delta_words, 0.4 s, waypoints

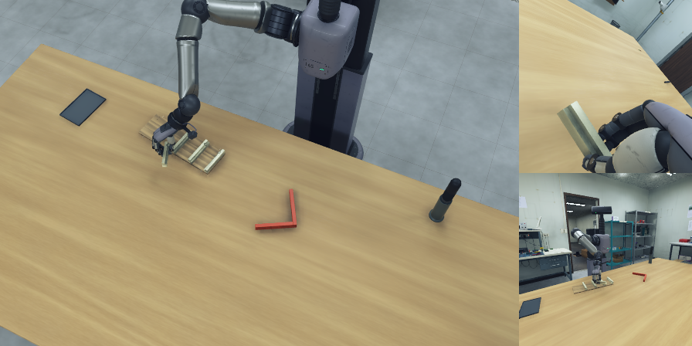R -325 1479 1011, 0 98 -20, -98 -4 -18, 10, tips 13 27 105, 18 51 105, 4 50 105, -11 47 102. Base. Camera 1552, -1 85 53, 100 1 0

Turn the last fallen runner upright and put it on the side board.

R left 58 down 6 away 62 tipaway 10 cw 28 tipright 2 close 10t499512497i499493498m500499500r500497499 B500500500
